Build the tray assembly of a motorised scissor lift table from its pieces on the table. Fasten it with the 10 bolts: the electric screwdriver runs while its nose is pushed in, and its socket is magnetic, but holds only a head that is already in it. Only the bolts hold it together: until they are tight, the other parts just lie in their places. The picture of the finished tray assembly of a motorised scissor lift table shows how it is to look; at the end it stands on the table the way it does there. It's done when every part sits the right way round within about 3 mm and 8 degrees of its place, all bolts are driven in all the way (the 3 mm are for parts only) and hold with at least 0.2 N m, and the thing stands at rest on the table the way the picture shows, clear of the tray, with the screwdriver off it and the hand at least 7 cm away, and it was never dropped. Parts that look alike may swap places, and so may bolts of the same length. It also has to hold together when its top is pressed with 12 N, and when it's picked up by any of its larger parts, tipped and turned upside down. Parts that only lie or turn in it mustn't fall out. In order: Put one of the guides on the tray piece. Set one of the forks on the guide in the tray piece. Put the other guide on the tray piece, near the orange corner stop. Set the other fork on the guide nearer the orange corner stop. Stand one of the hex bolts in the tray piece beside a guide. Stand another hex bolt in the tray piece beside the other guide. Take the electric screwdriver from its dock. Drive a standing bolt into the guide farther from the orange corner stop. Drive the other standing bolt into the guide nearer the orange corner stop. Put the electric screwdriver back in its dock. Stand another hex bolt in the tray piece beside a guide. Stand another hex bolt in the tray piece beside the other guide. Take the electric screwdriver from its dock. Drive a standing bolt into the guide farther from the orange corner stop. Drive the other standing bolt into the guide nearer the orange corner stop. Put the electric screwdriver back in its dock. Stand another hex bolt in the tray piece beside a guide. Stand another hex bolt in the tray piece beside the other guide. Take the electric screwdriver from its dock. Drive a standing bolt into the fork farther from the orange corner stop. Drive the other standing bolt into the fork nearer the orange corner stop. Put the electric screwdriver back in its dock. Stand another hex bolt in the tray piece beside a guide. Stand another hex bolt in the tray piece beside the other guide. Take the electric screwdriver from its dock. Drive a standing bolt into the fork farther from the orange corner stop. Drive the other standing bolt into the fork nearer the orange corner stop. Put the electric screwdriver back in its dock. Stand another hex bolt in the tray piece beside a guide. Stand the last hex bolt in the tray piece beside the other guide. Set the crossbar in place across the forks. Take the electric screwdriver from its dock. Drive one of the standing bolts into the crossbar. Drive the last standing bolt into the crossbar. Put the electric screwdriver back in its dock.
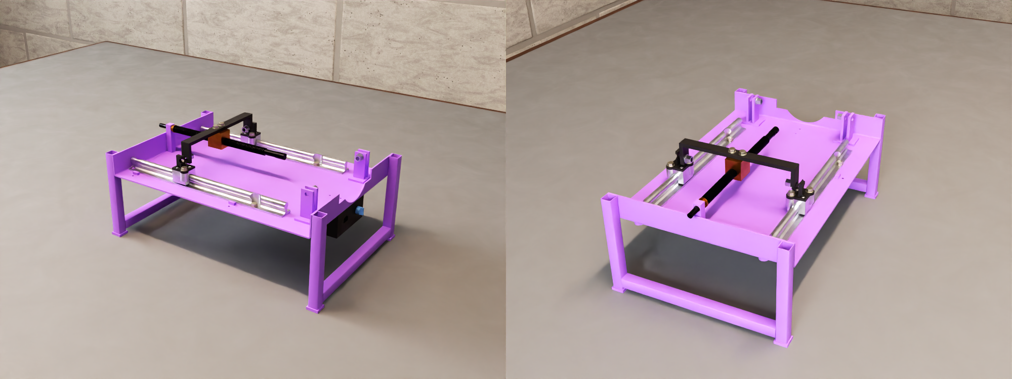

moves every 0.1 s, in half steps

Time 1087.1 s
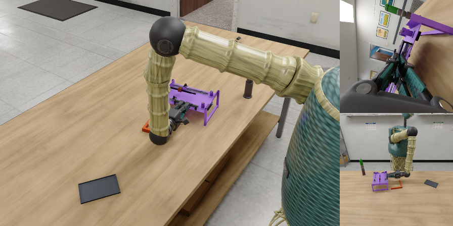C538 R512715541547500588500600500002e498598467

hold
hold
hold
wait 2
R500500500500500500514
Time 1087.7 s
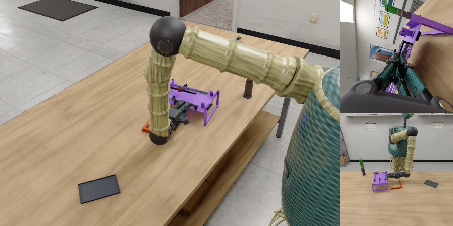C538 R512715541547500588500600500002e498598467

R500500500500500500504
hold
hold
hold
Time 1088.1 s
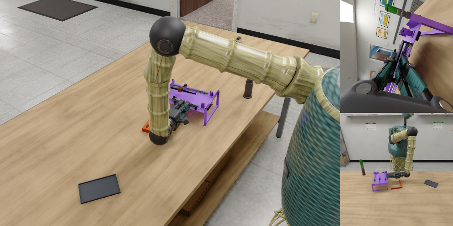C538 R512715541547500588500600500010e498598467

hold
hold
hold
hold
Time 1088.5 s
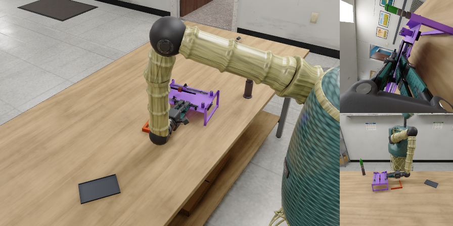C538 R512715541547500588500600500010e498598467

hold
hold
hold
hold
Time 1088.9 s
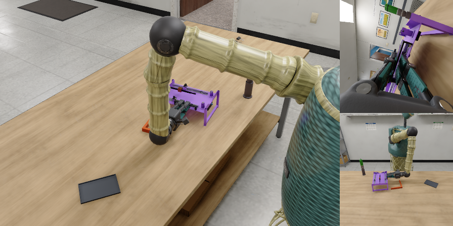C538 R512715541547500588500600500010e498598467

hold
hold
hold
hold
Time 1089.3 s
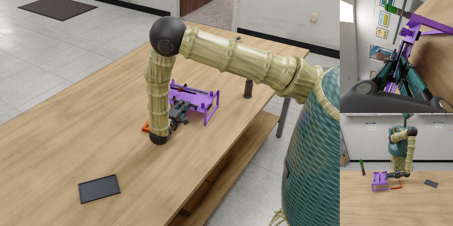C538 R512715541547500588500600500010e498598467

hold
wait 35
R500500497
R499500496
R497500494
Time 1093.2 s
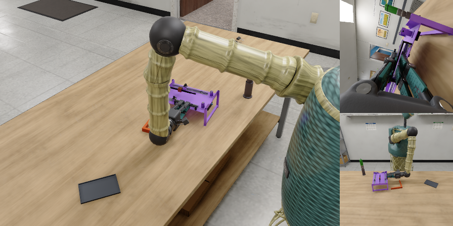C538 R512715540547500588500600500010e498598467

R495498491
R495496489
R495496486
R496490484
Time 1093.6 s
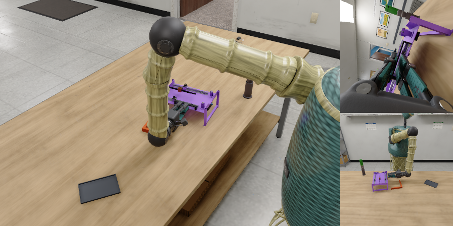C538 R511715538547500588500600500010e498597465

R493482484
R495476486
R495470489
R496462490
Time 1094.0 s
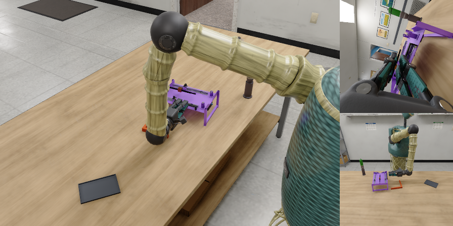C538 R509709535547500588500600500010e499593462

R497456491e518458496
R500454494494500503500
R504458499489500505504
R507464504483500508500
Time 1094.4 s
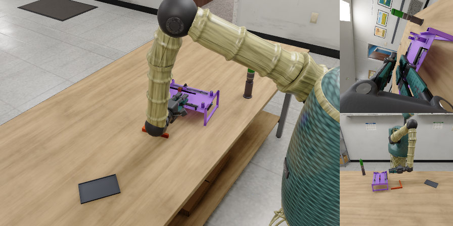C538 R510699534547507588497600494015e505581463

R507470507476500512500
R511482509467500518500e564414563
R515494507459500520500
R518504510451500525500
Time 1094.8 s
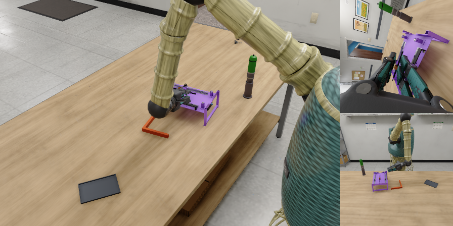C538 R512696536543537582483593467014e519563475

R520510509444502529500e615418625
R521512507443502530505
R521514507444500529503e626444614
R520514506443500530500e617450582
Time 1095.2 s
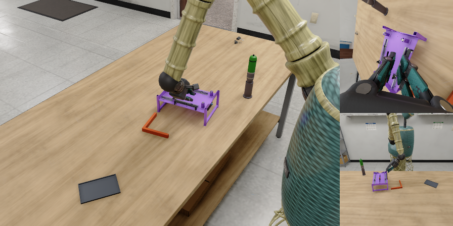C538 R517700538531576557465565433017e545547501

R518512505443500530503e612458567
R517512506444500529500e610476577
R517518506447500526500e610498594
R515522507453500523500e612520611
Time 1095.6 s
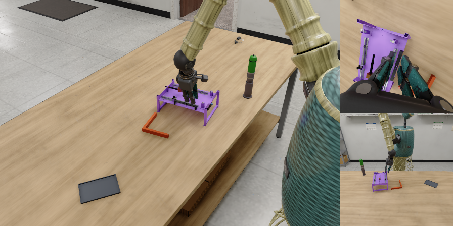C538 R521703539512597522455525414019e569542517

R513524507463500519500
R510524504471500516500
R508524500480500511504
R507522499487502507500
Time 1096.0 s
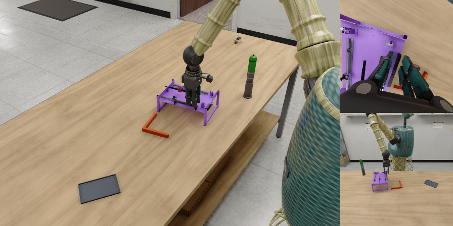C538 R523708540501600503454504412024e589551539

R501520499493500504496
R501516499497500500500
R501512499
hold
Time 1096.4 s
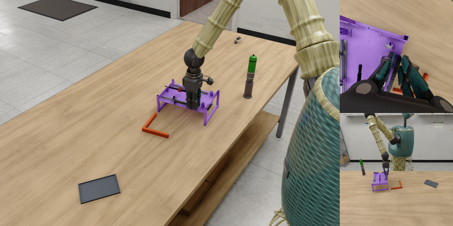C538 R523712540500600500453500412020e590555542

hold
R501498499
hold
hold
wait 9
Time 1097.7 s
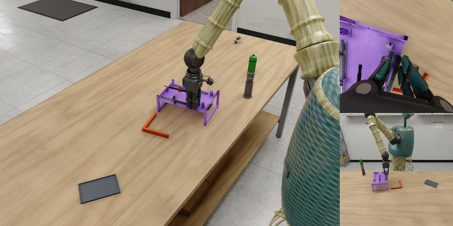C538 R523712540500600500453500412020e590555542

R497500497
R494500497
R494498497
hold
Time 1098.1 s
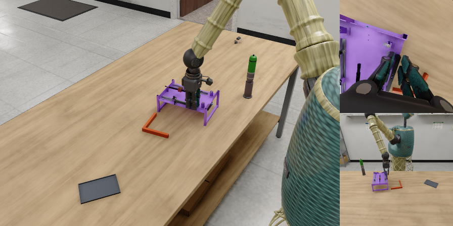C538 R522712539500600500453500412020e589555542

hold
hold
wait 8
R501500499500500500480
hold
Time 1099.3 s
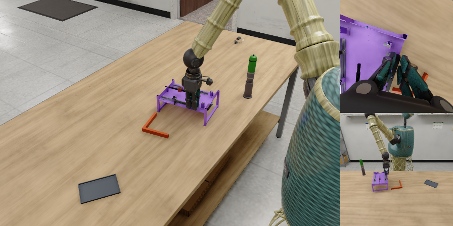C538 R522712539500600500453500412009e589555542

hold
hold
hold
hold
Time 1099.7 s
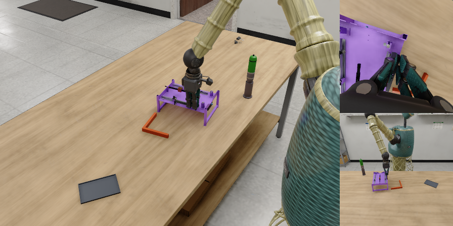C538 R522712539500600500453500412009e589555542

hold
hold
hold
hold
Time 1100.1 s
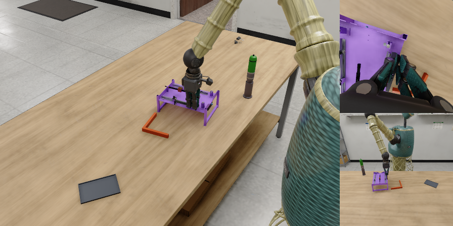C538 R522712539500600500453500412009e589555542

hold
hold
hold
hold
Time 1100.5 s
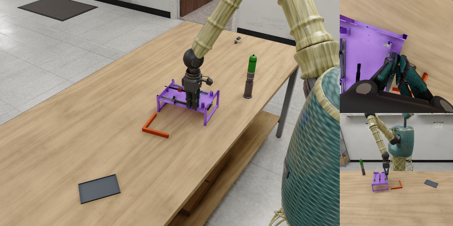C538 R522712539500600500453500412009e589555542

hold
hold
hold
hold
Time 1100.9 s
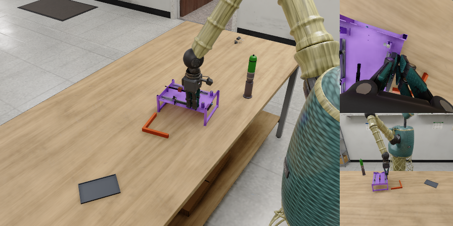C538 R522712539500600500453500412009e589555542

hold
hold
hold
hold
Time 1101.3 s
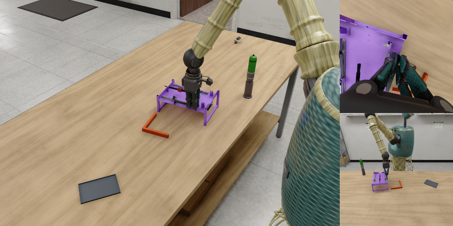C538 R522712539500600500453500412009e589555542

hold
hold
hold
hold
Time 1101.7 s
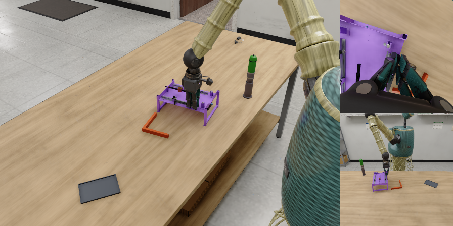C538 R522712539500600500453500412009e589555542

hold
hold
hold
hold
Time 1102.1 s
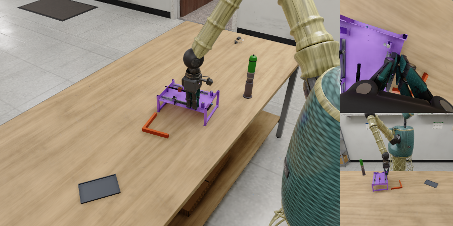C538 R522712539500600500453500412009e589555542

hold
R499496499
R499492499
R499486499
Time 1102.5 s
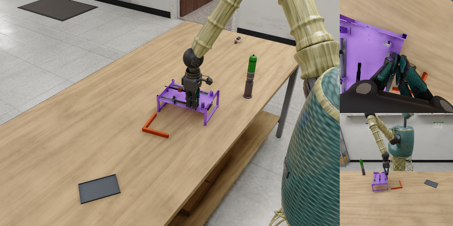C538 R522712539500600500453500412009e589555542

R499478499
R500470497
R500464497
R501456499
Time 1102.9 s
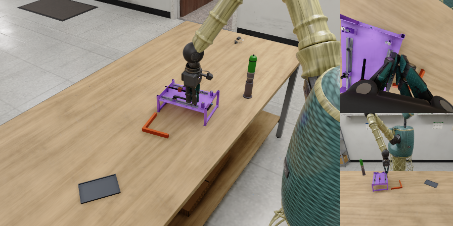C538 R522704539500600500453500412009e594552541

R500448500
R497446503500504500500
R496448504500510500500
R491456508500518500500
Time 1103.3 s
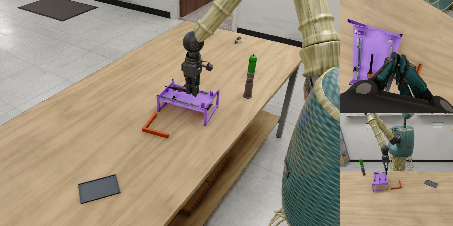C538 R521693540500600500448500415009e602547539

R487466512500526500500
R483478517500536500500
R480486519500544500500
R477492522500552500500
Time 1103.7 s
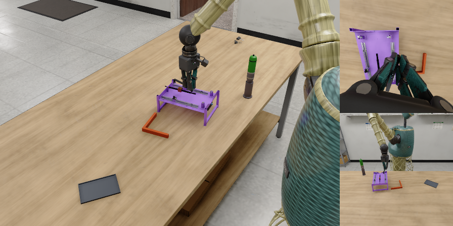C538 R517688544500600500425500434009e601544535

R475496526500560500500
R473502529500562500500
R474506531501564501500
R475506529501564501500
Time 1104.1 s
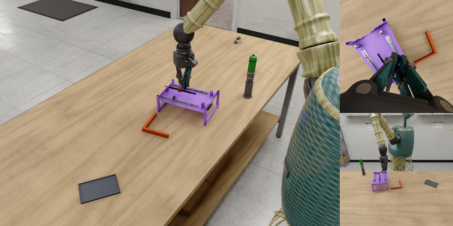C538 R512689551500600500403500477009e590542529

R477504528501566501500
R478506526500562500500
R478512526500558500500
R481518524500550500500
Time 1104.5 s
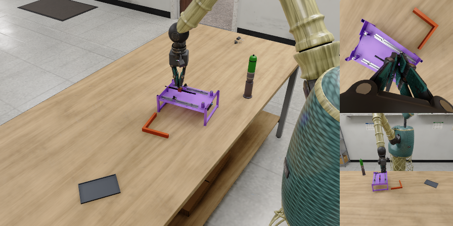C538 R507692557500600500403500523009e580543525

R483520519500542500500
R487522515501532501500
R491530511501524501500
R494532508500516500500
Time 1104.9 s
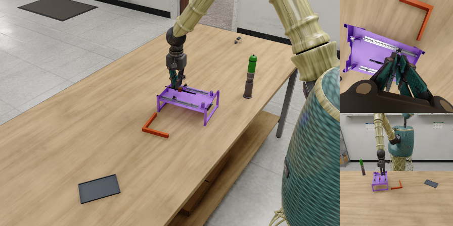C538 R504698561499600500411499545009e571546524

R494532506500508500500
R497530503
R500524500
R501518499
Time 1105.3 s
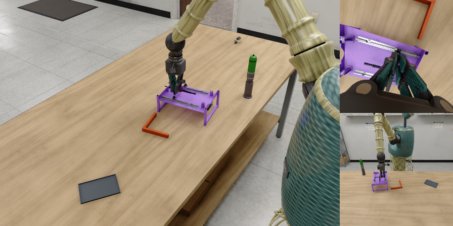C538 R504704562499600500412500547009e567550526

R499510499
R499506499
hold
hold
hold
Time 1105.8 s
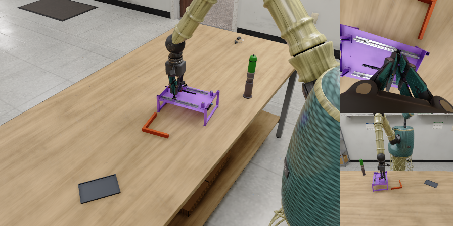C538 R503706562499600500411499547009e566551527

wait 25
R503498500
R507500499
R506502497
R503504497
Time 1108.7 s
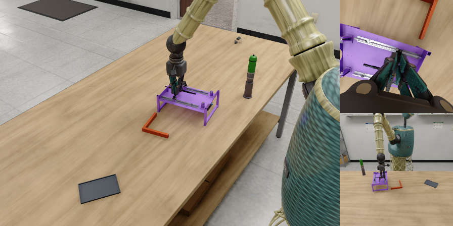C538 R504706562499600500411499547009e566551527

R501506499
R501506499
R501504499
hold
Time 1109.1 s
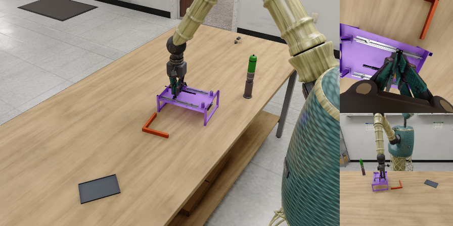C538 R505707561499600500411499546009e566551527

R500498500
R500498500
hold
hold
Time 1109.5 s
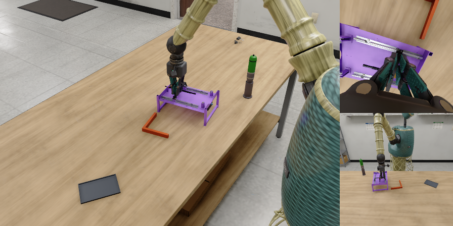C538 R505707562499600500411499547009e566551527

hold
hold
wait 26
R500500497
hold
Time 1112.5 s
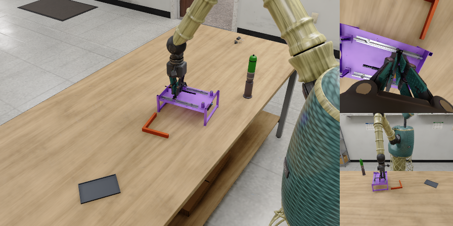C538 R505707562499600500411499547009e566551527

hold
R499500499
hold
hold
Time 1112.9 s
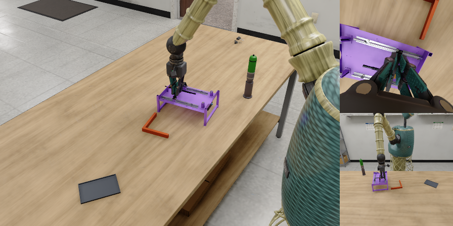C538 R504707561499600500411499547009e565551527

hold
hold
hold
hold
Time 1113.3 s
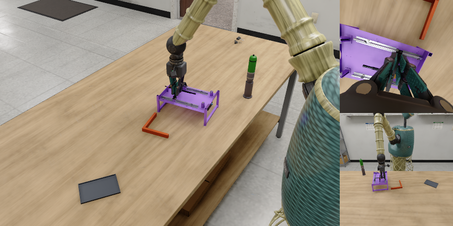C538 R504707561499600500411499547009e565551527

hold
hold
hold
hold
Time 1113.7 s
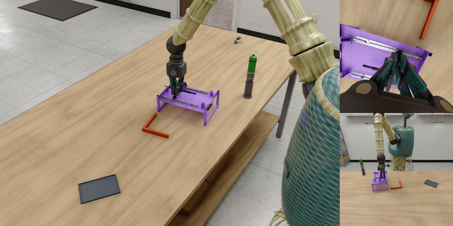C538 R504707561499600500411499547009e565551527

hold
hold
hold
hold
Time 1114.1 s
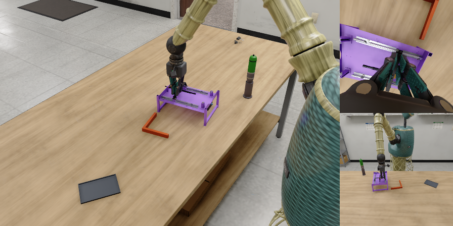C538 R504707561499600500411499547009e565551527

hold
hold
hold
hold
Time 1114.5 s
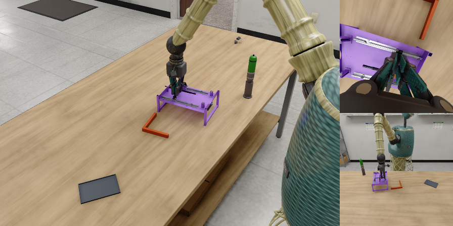C538 R504707561499600500411499547009e565551527

hold
hold
hold
hold
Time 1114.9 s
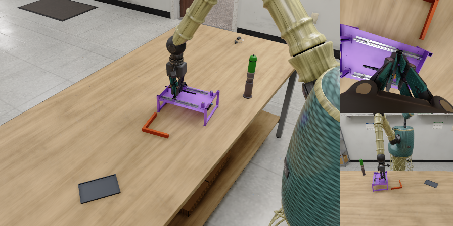C538 R504707561499600500411499547009e565551527

hold
hold
hold
hold
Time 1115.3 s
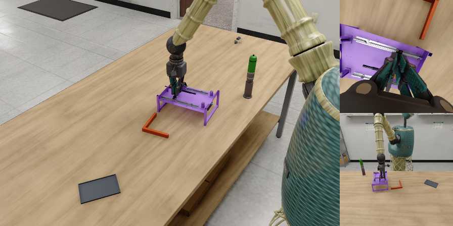C538 R504707561499600500411499547009e565551527

hold
R500500500
R497500500
hold
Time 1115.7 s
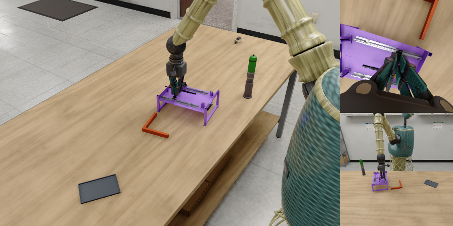C538 R504707561499600500411499547009e565552527

R500500500
hold
hold
hold
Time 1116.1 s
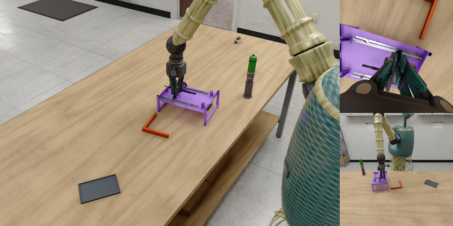C538 R504707562499600500411499546009e565552527

hold
hold
hold
hold
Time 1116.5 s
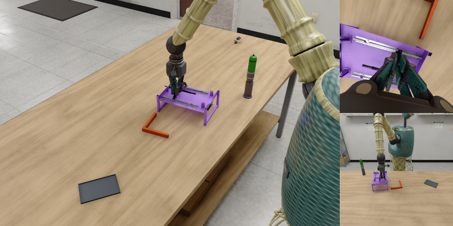C538 R504707562499600500411499546009e565552527

hold
hold
hold
hold
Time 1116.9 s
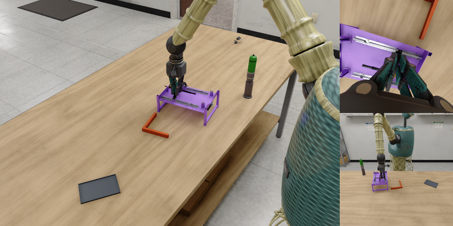C538 R504707562499600500411499546009e565552527

hold
hold
hold
hold
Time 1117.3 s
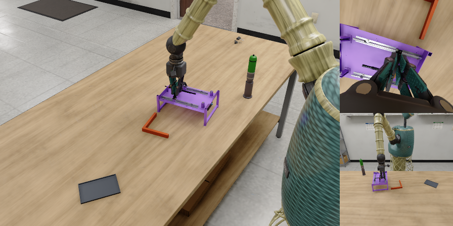C538 R504707562499600500411499546009e565552527

hold
hold
hold
hold
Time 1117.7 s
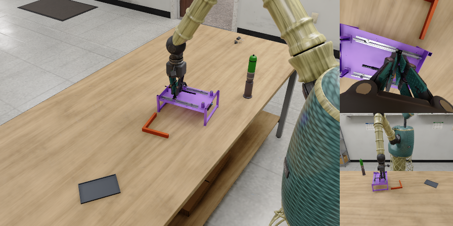C538 R504707562499600500411499546009e565552527

hold
hold
hold
hold
